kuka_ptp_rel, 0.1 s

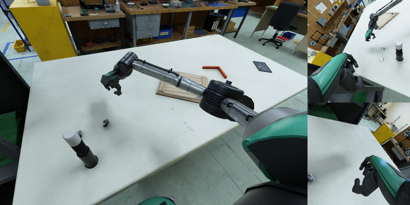R joints 66 31 -61 78 55 -58 11, 635 -96 78, 0 0 -100, 87 50 0, 17, tips 17 24 107, 17 70 108, 6 44 74, -10 40 66, -22 39 59. L joints 57 58 -14 110 87 -96 -8, 472 272 332, 0 -1 -100, -71 71 0, 17, tips 17 -24 106, 17 -70 108, 7 -44 74, -10 -40 66, -21 -40 59. Torso joints 234. Base. Head -27 40. Camera 135 -36 524, 59 -35 -73, -45 -89 6

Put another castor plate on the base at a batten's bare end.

R: PTP_REL {A1 0.00, A2 0.06, A3 -0.03, A4 0.29, A5 -0.16, A6 -0.11, A7 0.24}
R: GRIP(17.6)
L: PTP_REL {A1 -0.28, A2 0.22, A3 0.30, A4 0.14, A5 0.19, A6 0.07, A7 -0.05}
L: GRIP(16.9)
SET_base({forward 3.1, left 12.7, turn_left 0.01})
